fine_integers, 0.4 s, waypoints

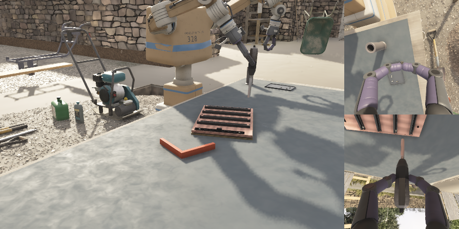R 593 -379 995, 54 26 -80, -44 90 0, 23, tips 0 -19 146, 0 20 145. L 406 295 948, -16 -4 -99, 18 98 -7, 0, tips 0 8 130, 0 -6 130. Base. Camera 1080 -1542 1196, -57 75 -33, 80 60 0
59277,-37873,99522,-5631,24435,1863,2251,0,-1874,14558,0,2037,14541,40590,29531,94773,-2762,-29754,834,0,0,763,12956,0,-575,13030,0,0,0

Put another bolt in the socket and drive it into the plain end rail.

56897,-32884,104030,-7134,24128,2497,710,0,1245,12944,0,-2544,11458,41853,21016,95441,4204,-30126,5263,57,0,457,12797,0,-15,12693,6,-2,-1
